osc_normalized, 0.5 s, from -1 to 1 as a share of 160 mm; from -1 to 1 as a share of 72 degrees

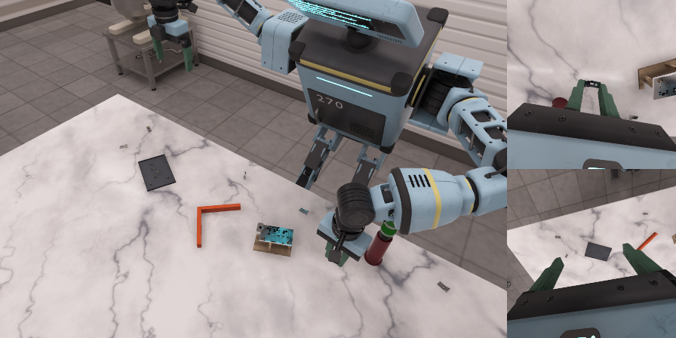R 391 -452 341, 0 0 -100, 0 100 0, 110. L 534 196 74, 0 0 -100, -11 -99 0, 27. Base. Camera 990 261 798, -58 -40 -71, -58 81 1

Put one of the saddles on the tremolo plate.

[0.000, 0.000, 0.000, 0.000, 0.000, 0.000, -1.00, 0.084, -0.691, 0.074, -0.002, -0.005, -0.500, 0.99, 0.000, 0.000, 0.000]
